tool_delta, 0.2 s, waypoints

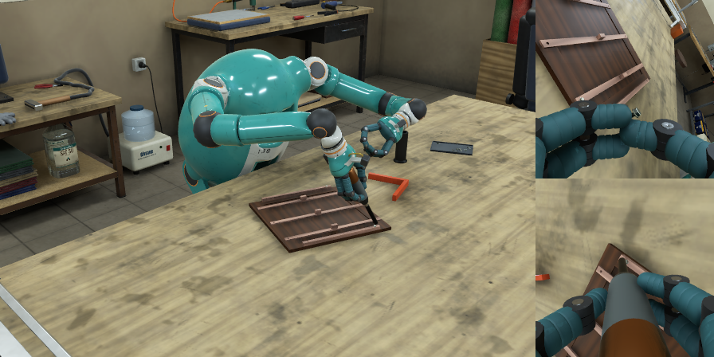R 229 664 1401, 46 86 23, -48 46 -75, 21, tips 0 -20 145, 12 17 147, -12 19 147. L 296 683 1740, -76 37 -54, -60 -73 34, 0, tips 0 5 129, 12 -4 130, -12 -4 130. Base. Camera 813, 0 41 91, 100 1 0

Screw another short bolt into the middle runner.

R498481479502501502485t500517493i500486495m500484494 L500500500t500499499i500501500m500501499 B500500500
